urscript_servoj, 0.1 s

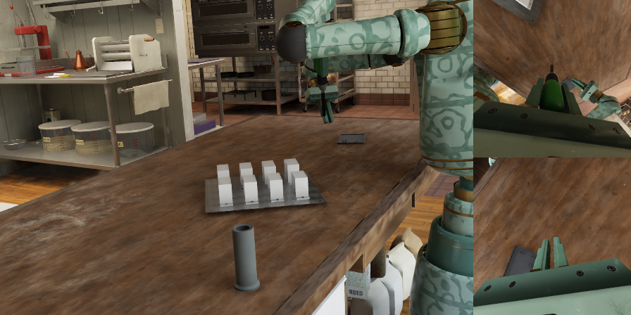R joints 76 33 -70 56 140 -122 105, 533 -237 103, -37 34 -86, 67 75 1, 9. L joints 95 33 -69 117 122 -104 -14, 436 42 312, 14 -36 -92, 74 -58 34, 34. Torso joints 301. Base. Camera -203 1546 476, 52 -82 -25, -85 -52 -7
servoj([1.3181, 0.5678, -1.2271, 0.9783, 2.4359, -2.1237, 1.8406]) # right
rq_move(234) # right
servoj([1.6595, 0.5677, -1.2127, 2.0433, 2.1257, -1.8086, -0.2374]) # left
rq_move(176) # left
set_torso([0.301])
set_base([0.000, 0.000, 0.0000])

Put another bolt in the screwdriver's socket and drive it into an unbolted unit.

servoj([1.3136, 0.6050, -1.2306, 1.0767, 2.3333, -2.1198, 1.7753]) # right
rq_move(233) # right
servoj([1.7150, 0.6816, -1.2202, 2.0557, 2.3056, -1.9194, -0.3307]) # left
rq_move(253) # left
